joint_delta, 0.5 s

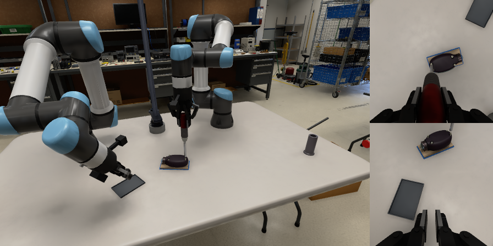R joints -1 20 98 94 66 -138, 555 -199 137, -38 41 -83, 74 67 -1, 12. L joints 30 1 106 108 90 -8, 413 59 231, 2 0 -100, -62 -78 -1, 30. Camera 1144 -150 581, -87 25 -43, 30 95 -4

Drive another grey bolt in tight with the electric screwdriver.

R500500500500501501500 L499503501506500499490
